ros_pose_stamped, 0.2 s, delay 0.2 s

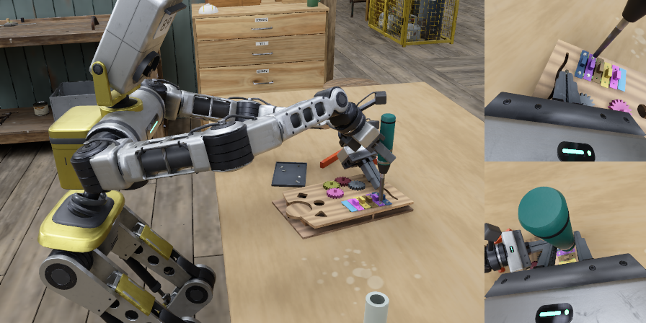R 676 -25 171, 66 24 -71, 34 -94 0, 33. L 683 61 43, 45 -63 -63, -82 -57 -1, 2. Base. Camera 447 -1137 691, -9 90 -43, 100 8 -4
right_pose: {position: {x: 0.6764, y: -0.0249, z: 0.1713}, orientation: {x: -0.910, y: -0.160, z: -0.376, w: 0.067}}
right_gripper: {position: 0.0330}
left_pose: {position: {x: 0.6829, y: 0.0606, z: 0.0433}, orientation: {x: 0.801, y: -0.418, z: 0.381, w: 0.196}}
left_gripper: {position: 0.0016}
base: {forward: 0.0000, left: 0.0000, turn_left: 0.000}

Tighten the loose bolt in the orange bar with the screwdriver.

right_pose: {position: {x: 0.6772, y: -0.0242, z: 0.1685}, orientation: {x: -0.910, y: -0.160, z: -0.376, w: 0.067}}
right_gripper: {position: 0.0014}
left_pose: {position: {x: 0.6826, y: 0.0608, z: 0.0407}, orientation: {x: 0.802, y: -0.418, z: 0.378, w: 0.195}}
left_gripper: {position: 0.0000}
